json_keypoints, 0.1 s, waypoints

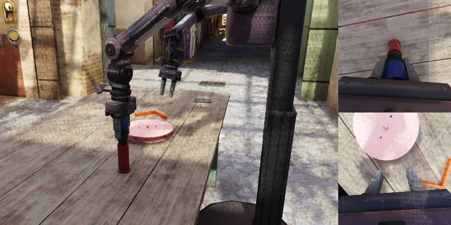R 418 -42 931, 13 23 -97, 87 -48 0, 51. L 438 447 904, 1 0 -100, -24 -97 0, 37. Base. Camera 35 1320 1273, 25 -92 -30, -96 -26 1
{"right": {"points": [402.3, -69.4, 1047.1, 386.9, -25.3, 931.0, 448.6, -59.5, 931.3]}, "left": {"points": [436.7, 447.2, 1024.1, 430.7, 419.2, 904.1, 444.5, 474.2, 904.0]}, "base": [0.0, 0.0, 0.000]}

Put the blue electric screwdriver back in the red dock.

{"right": {"points": [402.7, -69.8, 1047.1, 387.3, -25.7, 931.1, 449.0, -59.9, 931.3]}, "left": {"points": [436.5, 446.8, 1021.9, 426.7, 407.4, 901.8, 446.6, 486.7, 902.0]}, "base": [0.0, 0.0, -0.001]}
